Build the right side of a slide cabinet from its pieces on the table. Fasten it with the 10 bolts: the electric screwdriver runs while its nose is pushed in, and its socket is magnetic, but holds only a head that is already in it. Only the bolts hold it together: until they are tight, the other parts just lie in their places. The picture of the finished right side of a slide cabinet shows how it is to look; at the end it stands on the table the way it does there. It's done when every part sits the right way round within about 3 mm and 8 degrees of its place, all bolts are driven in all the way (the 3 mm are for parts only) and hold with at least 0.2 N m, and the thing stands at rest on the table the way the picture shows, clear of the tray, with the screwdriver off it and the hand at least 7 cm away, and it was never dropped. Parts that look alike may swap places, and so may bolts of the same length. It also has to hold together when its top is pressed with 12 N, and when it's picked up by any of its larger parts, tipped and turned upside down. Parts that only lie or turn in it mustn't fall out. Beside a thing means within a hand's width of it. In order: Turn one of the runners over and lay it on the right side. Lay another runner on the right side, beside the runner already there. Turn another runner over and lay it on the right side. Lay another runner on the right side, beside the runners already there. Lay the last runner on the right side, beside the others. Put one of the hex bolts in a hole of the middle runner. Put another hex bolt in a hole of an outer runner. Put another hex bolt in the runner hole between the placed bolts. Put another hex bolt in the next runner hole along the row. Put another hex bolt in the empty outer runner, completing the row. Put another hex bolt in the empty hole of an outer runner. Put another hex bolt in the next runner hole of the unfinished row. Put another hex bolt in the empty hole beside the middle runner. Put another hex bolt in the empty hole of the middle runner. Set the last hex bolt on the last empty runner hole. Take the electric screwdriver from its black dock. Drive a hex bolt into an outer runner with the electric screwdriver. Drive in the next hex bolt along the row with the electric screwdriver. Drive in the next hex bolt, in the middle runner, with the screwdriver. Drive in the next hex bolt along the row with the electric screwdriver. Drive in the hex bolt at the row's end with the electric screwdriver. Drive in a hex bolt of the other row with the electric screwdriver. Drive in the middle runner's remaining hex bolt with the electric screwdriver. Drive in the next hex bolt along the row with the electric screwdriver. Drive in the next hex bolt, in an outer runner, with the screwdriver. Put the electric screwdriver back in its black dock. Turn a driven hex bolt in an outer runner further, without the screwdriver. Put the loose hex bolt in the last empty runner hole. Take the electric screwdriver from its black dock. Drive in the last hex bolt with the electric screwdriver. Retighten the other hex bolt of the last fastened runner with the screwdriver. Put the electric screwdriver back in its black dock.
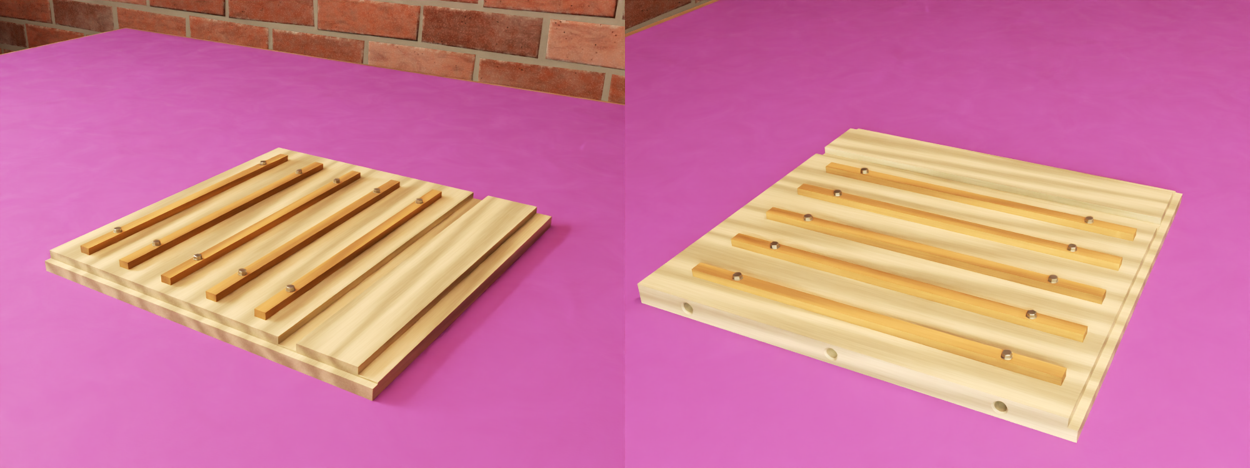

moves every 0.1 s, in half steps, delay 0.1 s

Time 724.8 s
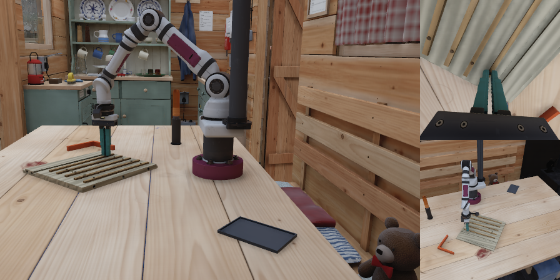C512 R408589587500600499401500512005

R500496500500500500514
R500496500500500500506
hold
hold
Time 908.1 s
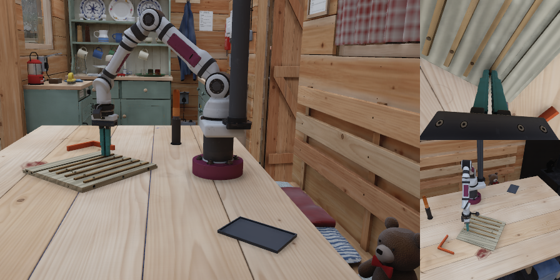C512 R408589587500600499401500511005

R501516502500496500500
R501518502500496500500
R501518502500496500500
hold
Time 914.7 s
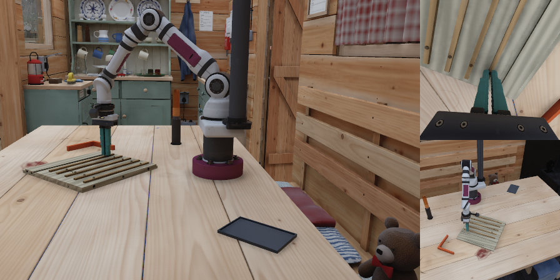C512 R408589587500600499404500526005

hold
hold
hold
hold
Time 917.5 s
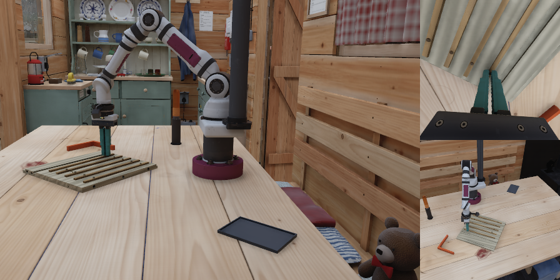C512 R408589587500600499401500514005

R500516500500496500500
R500516500500496500500
R500516500500496500500
R500516500500494500500
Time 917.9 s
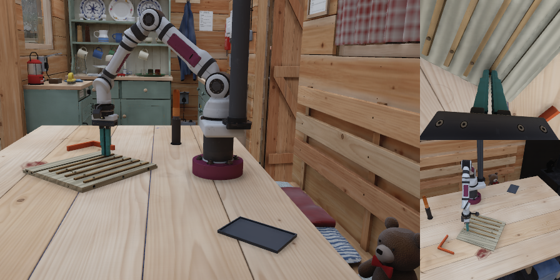C512 R408589587500600499401500512005

hold
R500516500500496500500
R500516500500496500500
R500516500500496500500
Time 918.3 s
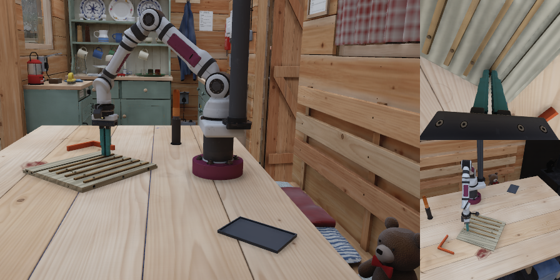C512 R408589587500600499401500510005

R500516500500496500500
R500516500500494500500
hold
R500516500500496500500
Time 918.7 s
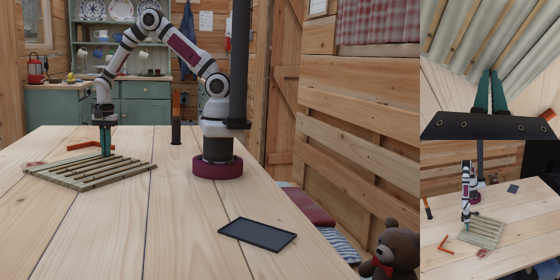C512 R408589587500600499400500508005

R500516500500496500500
R500516500500496500500
R500516500500496500500
R500516500500494500500
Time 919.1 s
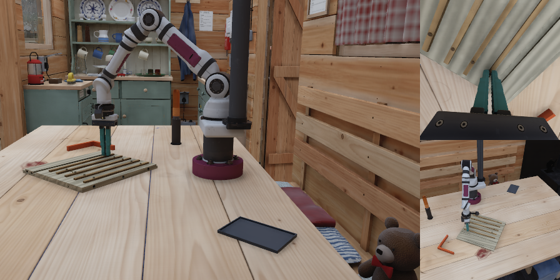C512 R408589587500600499400500506005

hold
R500518500500496500500
R500518500500496500500
R500518500500494500500
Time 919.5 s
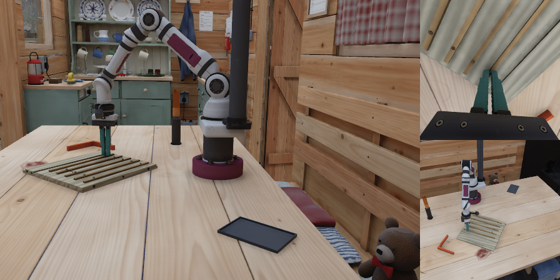C512 R408589587500600499400500504005

hold
R500518500500496500500
R500518500500496500500
R499516498500496500500
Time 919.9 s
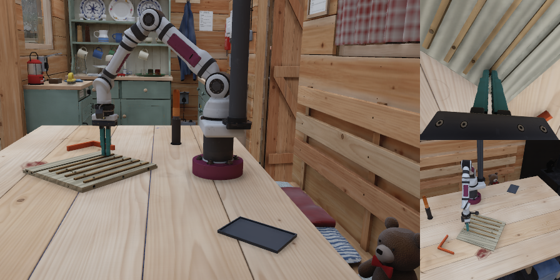C512 R408589587500600499400500502005

R500516500500496500500
R500516500500494500500
hold
R500516500500496500500
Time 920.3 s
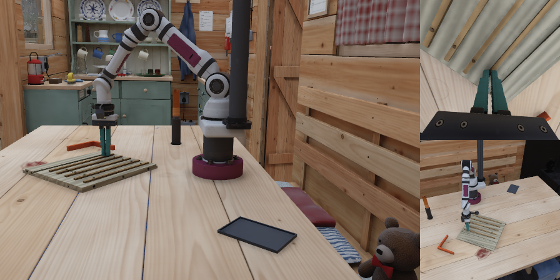C512 R408589587500600499400500499005

R500516500500496500500
R500516500500496500500
R500516500500496500500
R500516500500494500500
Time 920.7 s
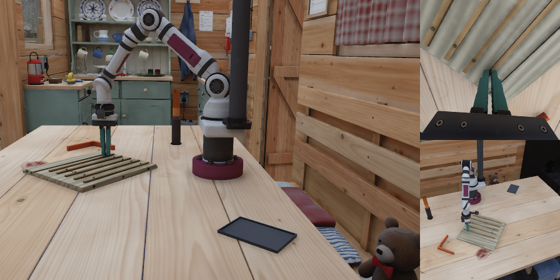C512 R408589587500600499400500498005

hold
R500518500500496500500
R500518500500496500500
R500518500500494500500
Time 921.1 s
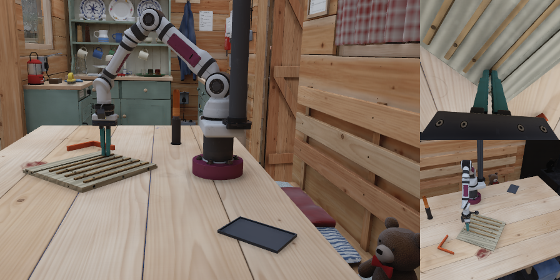C512 R408589587500600499400500495005

hold
R500518500500496500500
R500518500500496500500
R500518500500496500500
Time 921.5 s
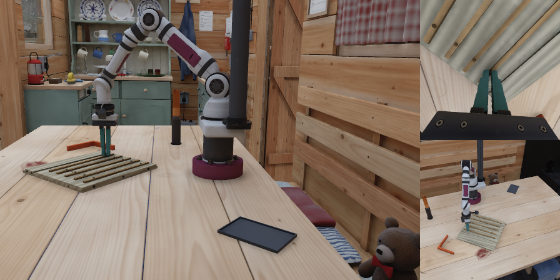C512 R408589587500600499400500493005

R500518500500496500500
R500518500500494500500
hold
R500518500500496500500
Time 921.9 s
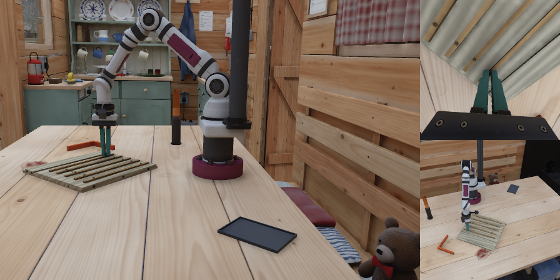C512 R408589587500600499400500491005

R500518500500496500500
R500518500500496500500
R500518500500494500500
hold
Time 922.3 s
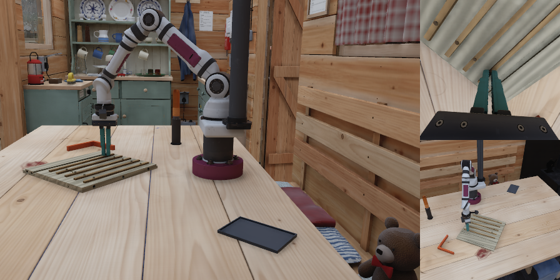C512 R408589587500600499401500489005

R500518500500496500500
R500518500500496500500
R500518500500496500500
R500518500500496500500
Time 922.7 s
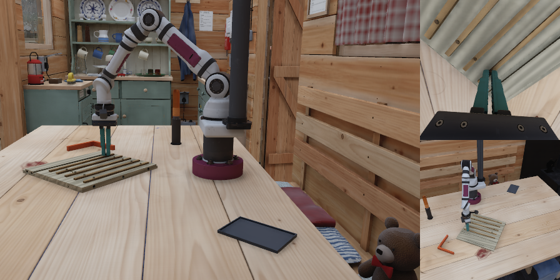C512 R408589587500600499401500487005

R500518500500494500500
hold
R499518498500496500500
R500518500500496500500
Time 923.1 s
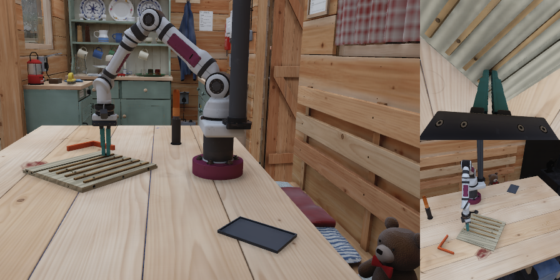C512 R408589587500600499401500484005

R500518500500496500500
R500518500500496500500
R500518500500496500500
hold
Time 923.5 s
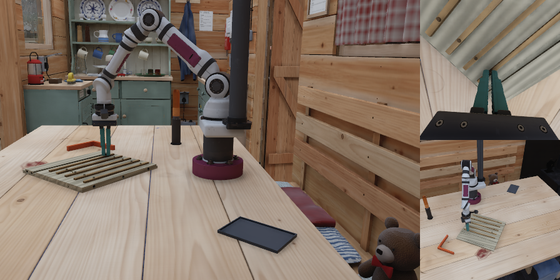C512 R408589587500600499401500483005

hold
hold
hold
R500516500
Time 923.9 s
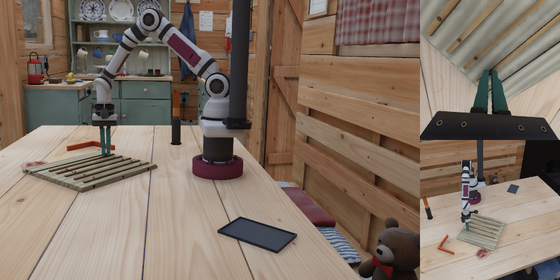C512 R408589587500600499402500482005

R500512500
R500508500
R500502500
R500500500
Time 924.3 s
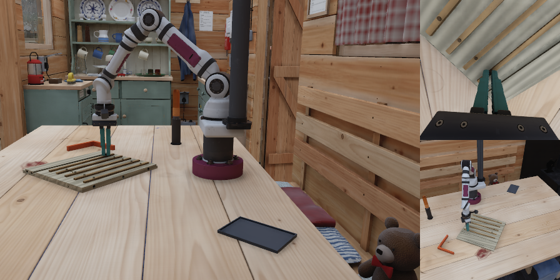C512 R408589587500600499402500482005

hold
R502500499500500500514
R502500499500500500506
hold
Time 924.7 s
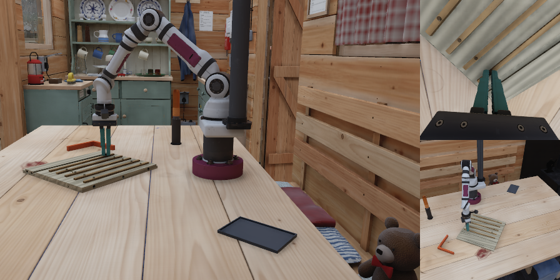C512 R408589587500600499402500482010

hold
hold
hold
hold
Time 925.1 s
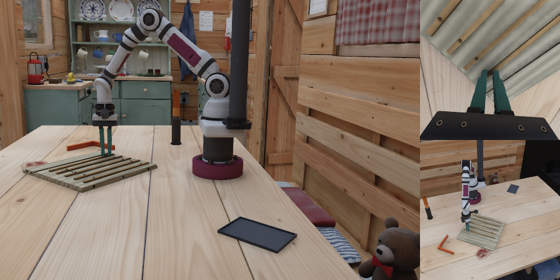C512 R409589587500600499402500482011

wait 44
R500500500500506500503
R500498500500526500500
R499498498500544500497
R499500498500552500500
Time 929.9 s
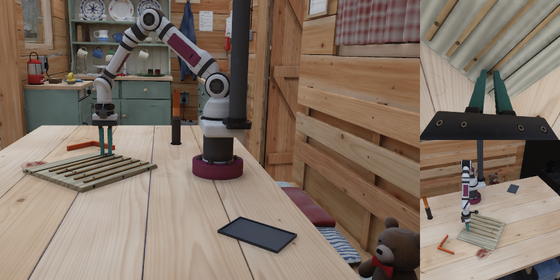C512 R408589587500600499400500494014

R498502501500548500500
R498500501500528500500
R500500500500510500500
hold
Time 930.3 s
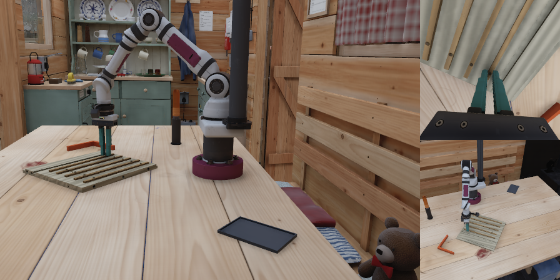C512 R408589587500600499402500520010

hold
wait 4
R500498500
hold
hold
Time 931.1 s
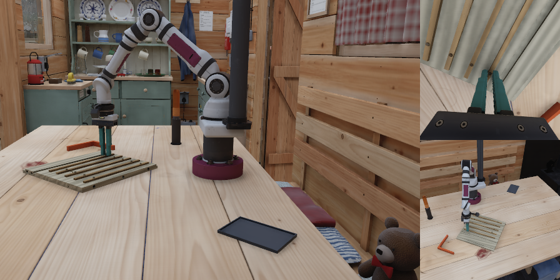C512 R408589587500600499402500521010

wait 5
R500500500500500500490
hold
hold
hold
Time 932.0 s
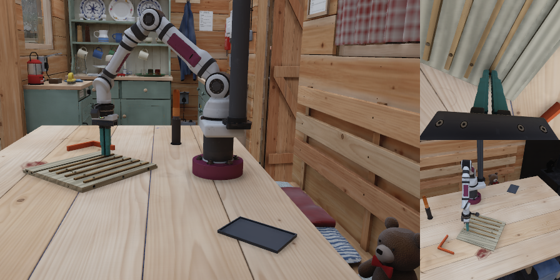C512 R408589587500600499402500521005

hold
hold
hold
hold
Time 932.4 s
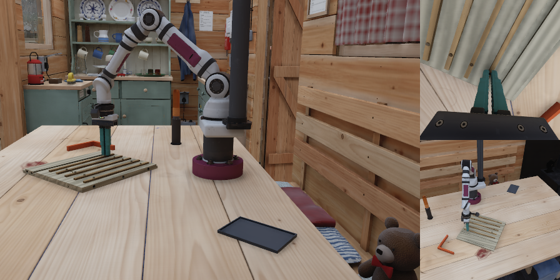C512 R408589587500600499402500521005

hold
hold
R500502500500498500500
R500504500500496500500
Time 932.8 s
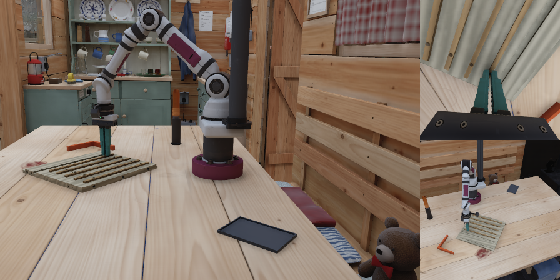C512 R408589587500600499402500521005

R500508500500494500500
R500510500500494500500
R500512500500494500500
R500512500500494500500
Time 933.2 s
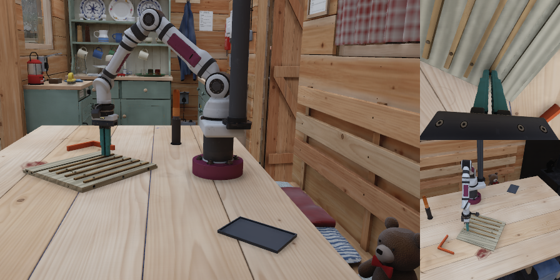C512 R408589587500600499401500517005

R501514502
R501516502500496500500
R501516502500496500500
R501514502500496500500
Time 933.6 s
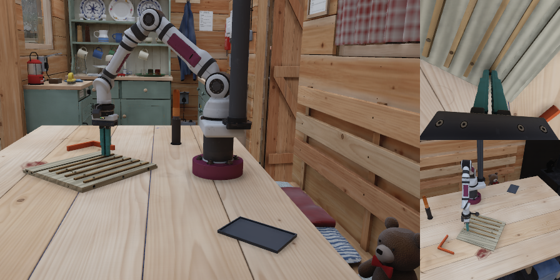C512 R408589587500600499401500514005

R501514502500496500500
R499514503500494500500
hold
R499514503502496499500
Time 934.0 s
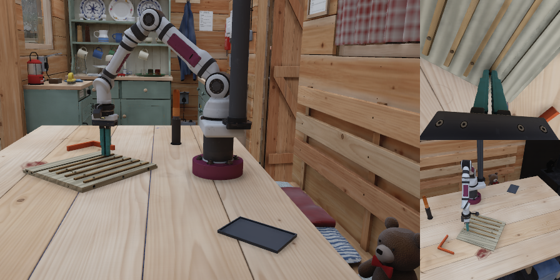C512 R408589587500600499401500512005

R499514503502496499500
R499516503500494500500
hold
R499516503501496502500
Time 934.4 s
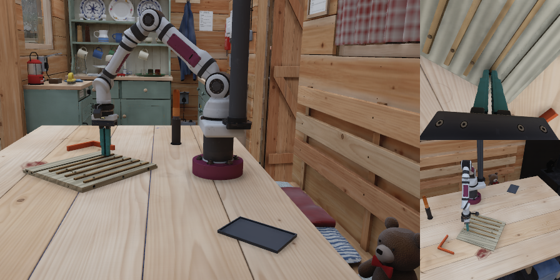C512 R408589587501600498400501509005

R499516503501496502500
R499514503502494499500
hold
R499514503501496502500
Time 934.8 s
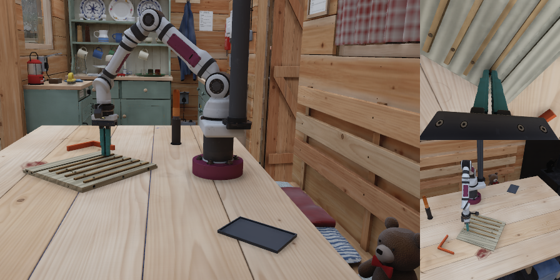C512 R408589587501600499400501507005

R499514503501496502500
R499514503500494500500
R499516503502494499500
hold
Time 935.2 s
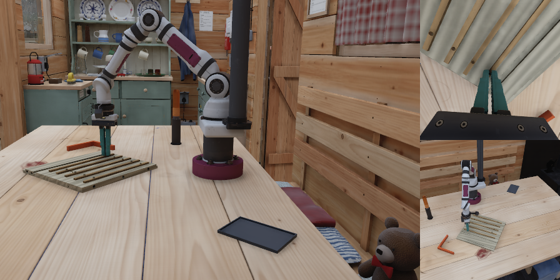C512 R408589587501600499400501504005

R499516503501496502500
R499516503501494502500
hold
R499516503502494499500
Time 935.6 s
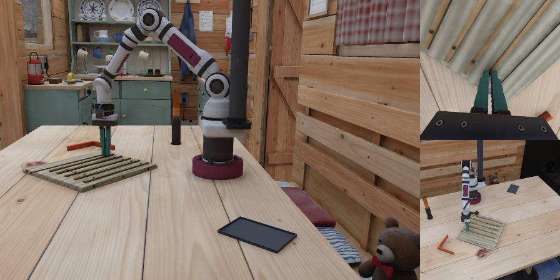C512 R408589587500600499400500502005

hold
R499516503500496500500
R499516503501496502500
R499516503501494502500
